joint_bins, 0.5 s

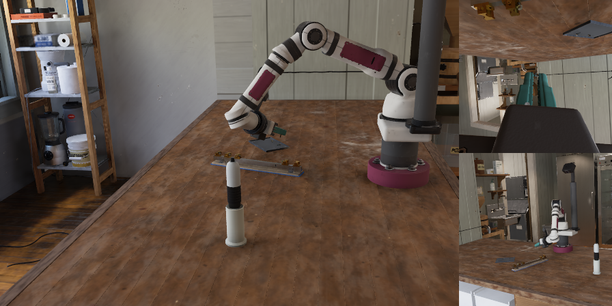R joints -21 58 83 -81 118 -56, 346 -37 128, -38 -84 -39, 87 -47 16, 6. Camera 206 1356 516, 20 -93 -31, -98 -20 -4

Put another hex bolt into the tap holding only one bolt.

99 168 126 100 154 161 15
